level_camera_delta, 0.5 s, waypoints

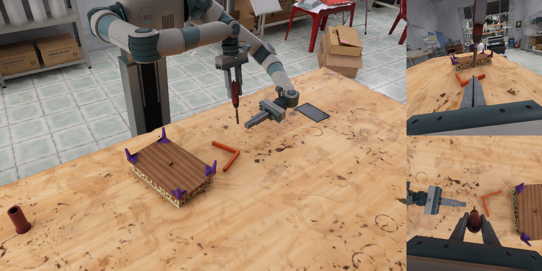R 129 687 1156, 13 97 -19, -83 1 -55, 35. L 196 847 1157, -81 20 -55, -56 0 83, 2. Base. Camera 1684, 0 62 79, 100 0 0

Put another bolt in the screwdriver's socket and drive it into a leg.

R500499500500500500465 L473512483500500501498 B500500500
